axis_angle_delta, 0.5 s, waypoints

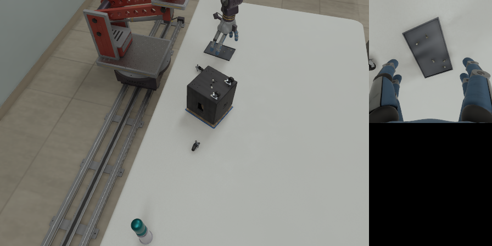R 679 -367 66, 0 0 -100, 50 87 -1, 126, tips 18 -74 147, 18 74 146, -18 74 147, -18 -74 147. Base. Camera 778 -1470 1001, -15 52 -84, 96 27 0

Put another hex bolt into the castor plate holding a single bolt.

position: 0.1 0.3 -0.1; rotation: 0.14 -0.02 -0.99 9.4; gripper: 11.0; thumb: 0.0 1.2 0.0; index: 0.0 -1.3 0.0; middle: 0.0 -1.2 0.0; ring: 0.0 1.3 0.0
